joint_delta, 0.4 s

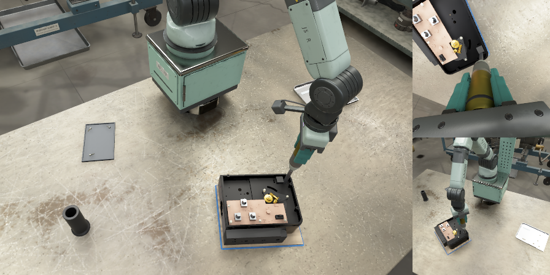R joints 9 35 13 106 -7 41 -37, 472 -11 217, 0 5 -100, -70 71 3, 33. Camera 662 -489 829, -46 40 -80, 57 82 8

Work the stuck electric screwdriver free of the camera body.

R487501487503486495514490
